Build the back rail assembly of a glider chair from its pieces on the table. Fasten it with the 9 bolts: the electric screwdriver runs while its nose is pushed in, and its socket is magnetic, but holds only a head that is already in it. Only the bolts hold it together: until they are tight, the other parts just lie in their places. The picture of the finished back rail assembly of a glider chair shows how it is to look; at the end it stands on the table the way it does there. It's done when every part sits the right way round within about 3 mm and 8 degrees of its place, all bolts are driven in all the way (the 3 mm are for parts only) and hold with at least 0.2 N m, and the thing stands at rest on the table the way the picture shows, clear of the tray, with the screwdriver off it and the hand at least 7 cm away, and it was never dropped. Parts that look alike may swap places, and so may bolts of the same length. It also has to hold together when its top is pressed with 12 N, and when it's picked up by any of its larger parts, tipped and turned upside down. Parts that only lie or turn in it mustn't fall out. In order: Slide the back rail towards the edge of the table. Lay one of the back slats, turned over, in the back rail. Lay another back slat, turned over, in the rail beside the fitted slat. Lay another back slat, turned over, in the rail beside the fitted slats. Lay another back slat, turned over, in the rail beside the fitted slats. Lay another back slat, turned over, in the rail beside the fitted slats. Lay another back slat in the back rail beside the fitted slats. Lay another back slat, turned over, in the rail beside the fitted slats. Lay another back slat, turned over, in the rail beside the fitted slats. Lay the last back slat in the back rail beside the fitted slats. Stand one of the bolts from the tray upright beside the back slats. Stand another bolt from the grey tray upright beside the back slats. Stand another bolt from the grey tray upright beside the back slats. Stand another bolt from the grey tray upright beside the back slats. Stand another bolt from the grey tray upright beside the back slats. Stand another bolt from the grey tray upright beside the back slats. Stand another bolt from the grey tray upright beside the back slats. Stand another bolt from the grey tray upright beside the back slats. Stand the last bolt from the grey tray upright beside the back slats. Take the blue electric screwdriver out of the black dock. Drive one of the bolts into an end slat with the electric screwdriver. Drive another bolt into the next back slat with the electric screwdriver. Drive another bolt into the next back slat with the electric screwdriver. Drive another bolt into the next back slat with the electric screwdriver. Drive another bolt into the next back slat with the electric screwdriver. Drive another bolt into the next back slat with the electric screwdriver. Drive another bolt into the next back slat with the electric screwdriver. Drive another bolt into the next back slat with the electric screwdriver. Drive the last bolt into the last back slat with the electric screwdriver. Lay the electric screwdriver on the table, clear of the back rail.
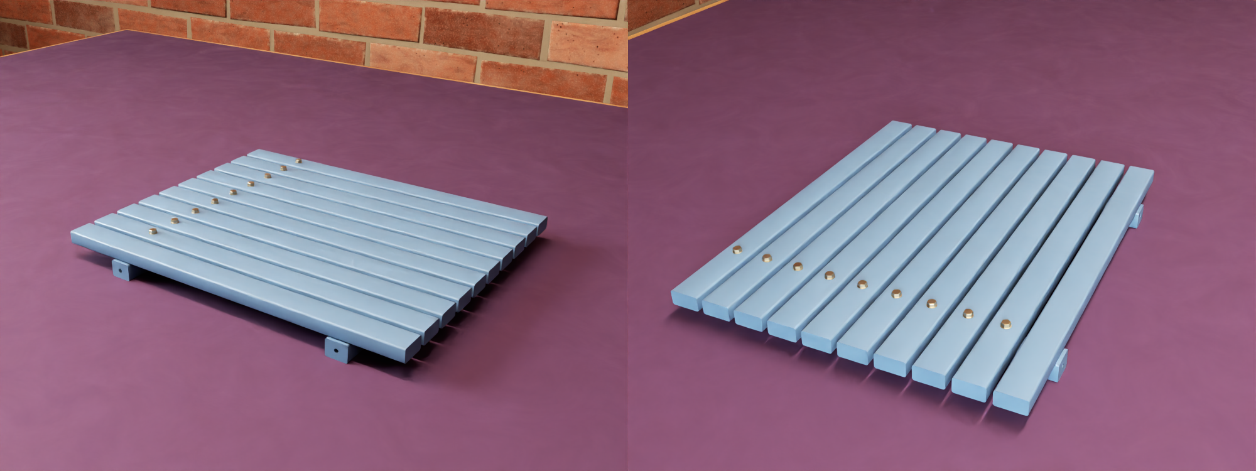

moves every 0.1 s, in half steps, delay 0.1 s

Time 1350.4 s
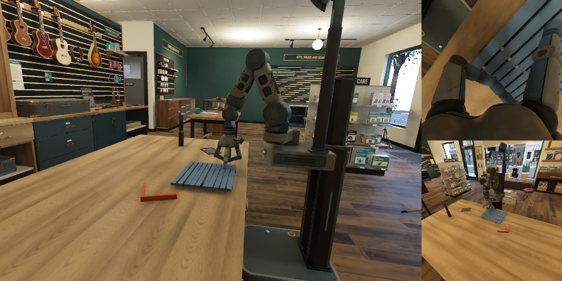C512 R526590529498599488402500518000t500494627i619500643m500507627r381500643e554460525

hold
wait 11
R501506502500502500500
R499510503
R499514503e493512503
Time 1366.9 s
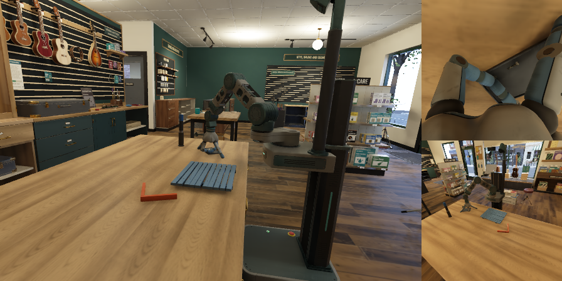C512 R503600609500600500579500562000t500494627i627500635m500507627r371500634e533483570

R503502497m500499499r507500507
R502492495r507500507
R504480494i493500507r507500507e510490483
R503466492500496500500t500501500i493500507r507500507
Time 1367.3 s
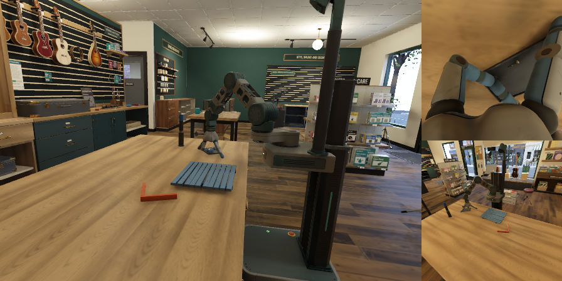C512 R503598608500600500579500562000t500494627i622500640m500507627r377500639e535482568

R505454481500484500500
R507450466498472501500i498500502
R510448448498458501500t500500499m500499499
R511452434498444501500i501500499
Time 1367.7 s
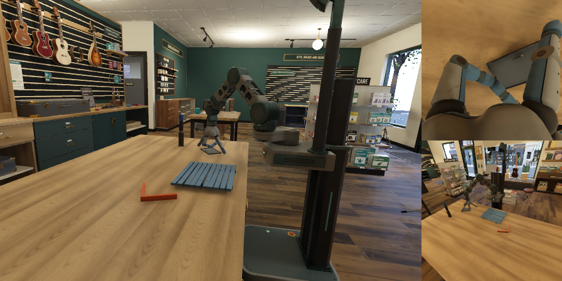C512 R505587601499600500565501576000t500494627i618500644m500507627r382500643e539474560

R512466425496436500500r500500499
R517482421496434500500
R517494421496434502500t500501500m500499500e525484450
R517498421494434502500
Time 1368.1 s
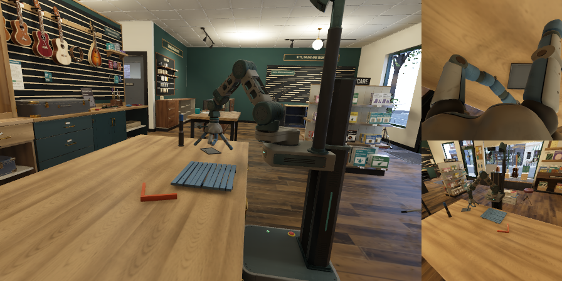C512 R509582583499600497515503599000t500494627i619500643m500507627r381500643e545468548

R517500421494434502500
R515500422497434503500m500499499
R517502421497434503500
R515500422495434504500
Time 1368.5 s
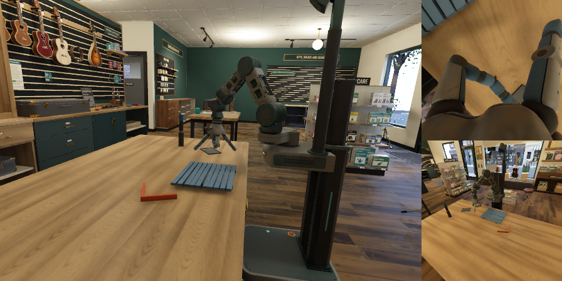C512 R512582568498600495472505596000t500494627i619500643m500507627r381500643e549465539

R516500424495434504500r499500499
R517500423498434505500
R517502421498434505500
R517502421496434506500
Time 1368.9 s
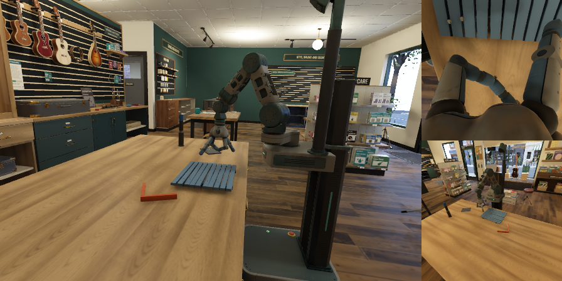C512 R515582551498600492429504571000t500494627i619500643m500507627r381500642e554462530

R515510422496434506500e520500465
R515518422496436506500
R513526434498446505500
R510528452498460505500
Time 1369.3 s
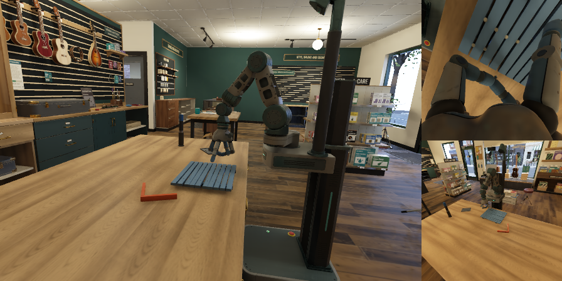C512 R518586535498599489405501531000t500494627i619500643m500507627r381500642e557463524

R507526471497474503500
R502518484498486501500
R499508494
hold
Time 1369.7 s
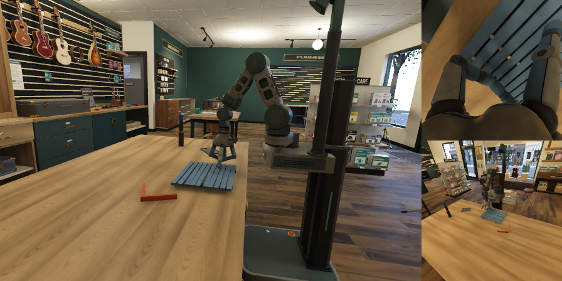C512 R519590531498599488402501519000t500494627i619500643m500507627r381500642e554464524

hold
R501500502501500502500
hold
hold
hold
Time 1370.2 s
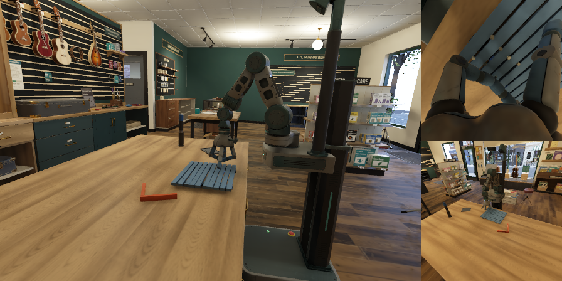C512 R519590531497599488402500519000t500494627i619500643m500507627r381500642e554464524

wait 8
R500502500
R500506500
R498510501
R498514501
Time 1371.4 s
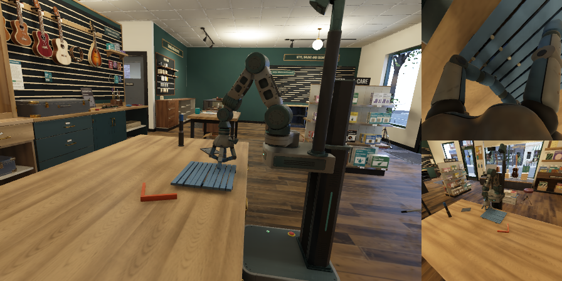C512 R519591531497599488402500519000t500494627i619500643m500507627r381500642e553464524

R500514500
R500512500
R501508502
R501506502
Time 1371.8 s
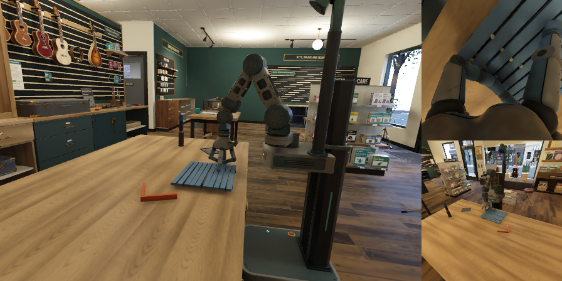C512 R519594531497599488402500519000t500494627i619500643m500507627r381500642e551466526

hold
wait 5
Rr499500499
Rm500499500r501500500
Rt500499500m500501500r501500500
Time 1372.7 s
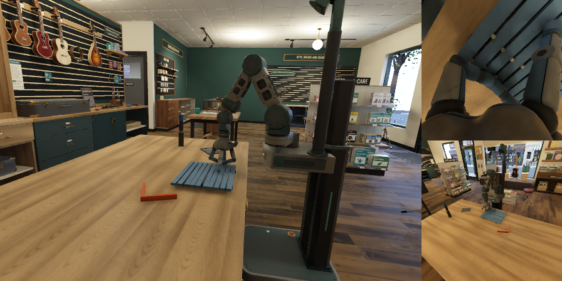C512 R519594531497599488402500519000t500494627i619500643m500507627r380500642e551466526

Rt500497500m500503500r501500501
Rt500495500m500505500r501500501
Rt500495500i502500499m500505500r500500501
Rt500496500i503500497m500504500r497500497
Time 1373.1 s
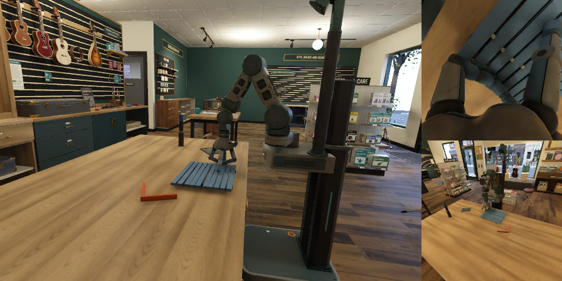C512 R519594531497599488402500519001t500490627i619500643m500510627r380500642e551466526

Ri504500496r495500496
hold
Ri503500498
Rt500499500m500501500
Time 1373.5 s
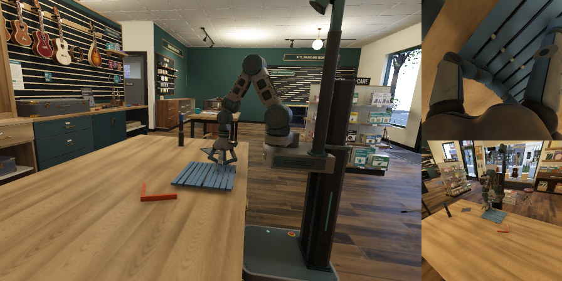C512 R519594531497599488402500519007t500487627i623500639m500513627r376500639e551466526

Rt500497500m500504500
Rt500497500
hold
Rm500501500
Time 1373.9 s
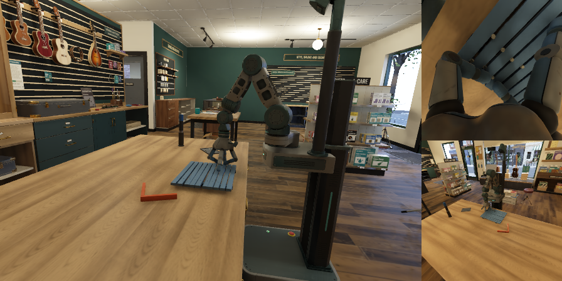C512 R519594531497599488402500519014t500484627i624500639m500516627r376500638e551466526

R500496500
R500490500
R502478504506500498500
R502460510514500496500
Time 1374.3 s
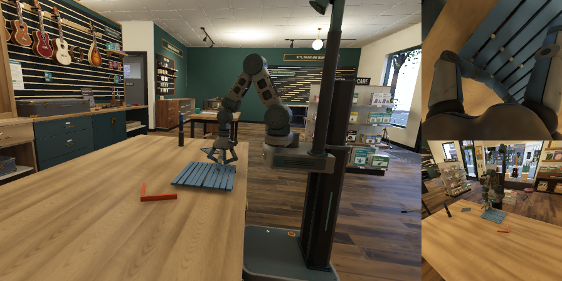C512 R519592531498599489402500519014t500484627i624500639m500517627r376500638e553465524

R501456513516500497500
R502466510516500497500
R501480508
R499492503504500498500
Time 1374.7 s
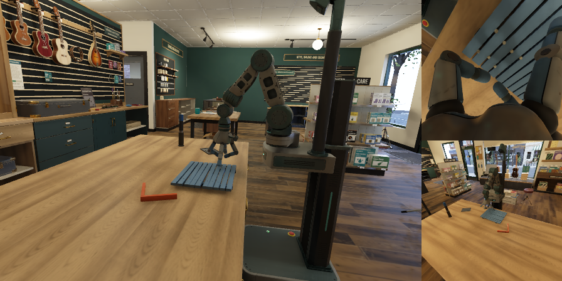C512 R519584534500600500402500519014t500484627i624500638m500517627r376500638e559461518

R498498501502500499500
hold
hold
hold
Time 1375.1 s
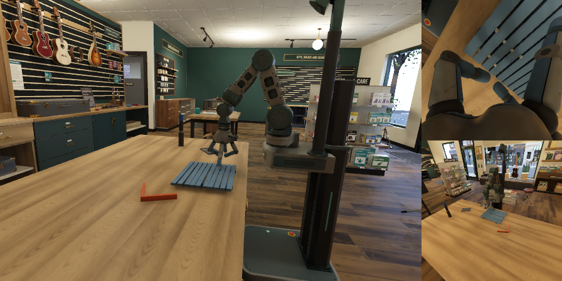C512 R519584534500600500402500519014t500484627i624500638m500517627r376500638e559461518

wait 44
R500500504500504500500
R498500512500512500500
R493498525500524500500
R489498540500538500500
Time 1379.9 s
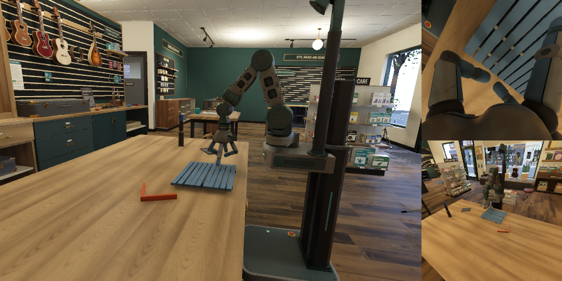C512 R519584536500600500404500528014t500484627i624500638m500517627r376500638e559462519

R488500553500552500500
R489502561500562500500
R489500566500568500500
R487498566500568500500
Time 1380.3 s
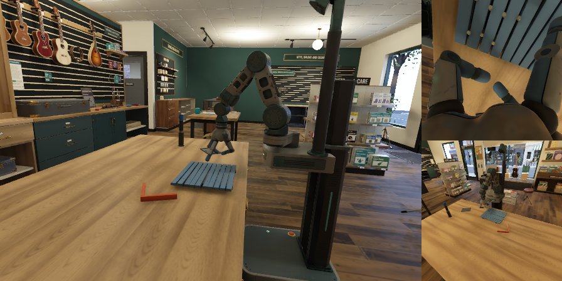C512 R516584549500600500425500566014t500484627i624500638m500517627r376500638e555463526

R486498569500568500500
R486498569500568500500
R488498568500568500500e484512535
R490500567500568500500
